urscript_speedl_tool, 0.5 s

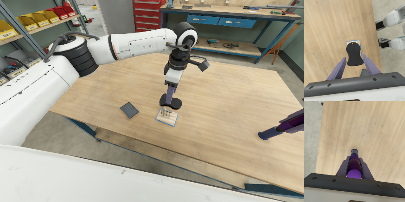R 637 448 198, 0 100 0, 18 0 98, 37. L 93 376 326, 0 100 0, -41 0 -91, 66. Base. Head 10 52. Camera 583, 0 79 61, 100 0 0

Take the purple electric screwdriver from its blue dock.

speedl(in_tool([0.002, -0.001, -0.114, 0.00, 0.00, 0.00]), a=5) # right
rq_move(202) # right
speedl(in_tool([-0.135, 0.014, 0.006, 0.01, 0.00, 0.17]), a=5) # left
rq_move(154) # left
set_base([0.000, 0.000, 0.000])
set_head([0.00, 0.00])
